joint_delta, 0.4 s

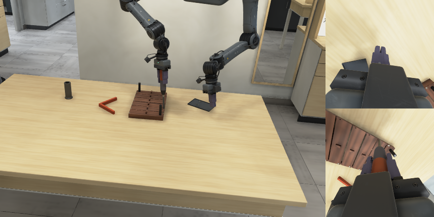R joints 62 26 -97 87 -58 -24 -5, 458 -75 190, 11 15 -98, 52 83 18, 34. L joints -1 14 -32 86 19 -78 70, 406 214 89, 14 23 -96, 84 -54 -1, 2. Torso joints 637. Base. Camera 1960 490 893, -82 -30 -48, -38 93 6

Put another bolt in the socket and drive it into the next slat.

R456629481609682482398466 L591403723395362473383498 B500500500
